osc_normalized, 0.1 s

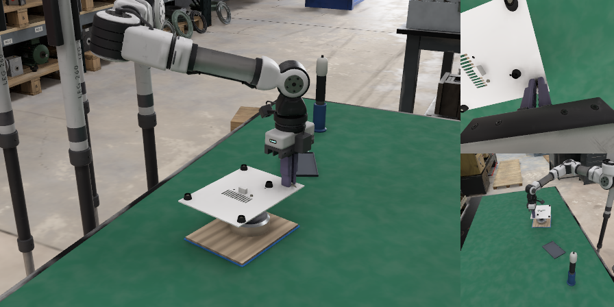R 731 -178 110, 0 0 -100, 26 97 0, 6. Base. Camera 1153 -1236 670, -43 81 -40, 88 47 -1

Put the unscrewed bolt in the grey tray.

[-0.008, 0.019, 0.024, 0.000, 0.001, -0.022, 0.91, 0.000, 0.000, 0.000]
